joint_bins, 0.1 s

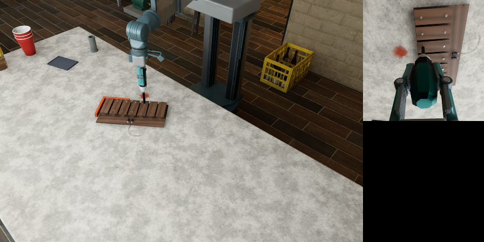R joints -17 88 155 155 0 -86 70, 791 220 159, 3 1 -100, 80 60 2, 33. Torso joints 685. Base. Camera 1465 1122 936, -52 -51 -68, -70 72 0

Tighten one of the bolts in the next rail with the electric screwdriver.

128 128 128 128 128 128 128 40 128 128 128 128
